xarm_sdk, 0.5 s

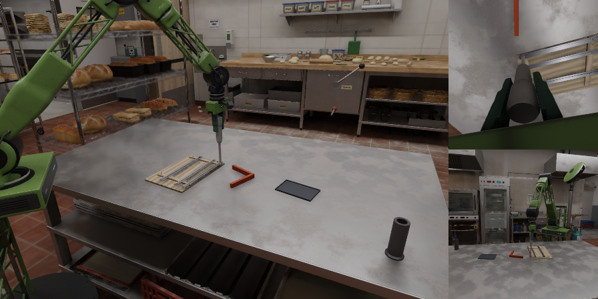R 871 61 176, 1 -1 -100, -81 -58 0, 34. Base. Camera 444 -1136 601, 33 87 -38, 93 -36 -3
arm.set_servo_cartesian([871.3, 60.8, 175.9, -179.9, -0.8, -54.3])
arm.set_gripper_position(282)
base.move(0.0, 0.0, 0.0)

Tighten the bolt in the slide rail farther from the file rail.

arm.set_servo_cartesian([866.0, 66.7, 192.8, -180.0, -0.1, -54.2])
arm.set_gripper_position(81)
